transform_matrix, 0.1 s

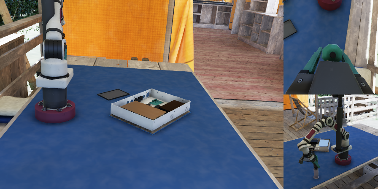R -65 355 130, 6 -47 -88, -100 -9 -1, 60. Camera 283 -1167 557, 7 93 -35, 100 -5 8
matrix: 0.076 -0.995 0.058 -0.065 -0.876 -0.094 -0.473 0.355 0.476 -0.015 -0.879 0.130; gripper: 0.060

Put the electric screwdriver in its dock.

matrix: 0.076 -0.995 0.057 -0.066 -0.876 -0.094 -0.473 0.358 0.476 -0.014 -0.879 0.137
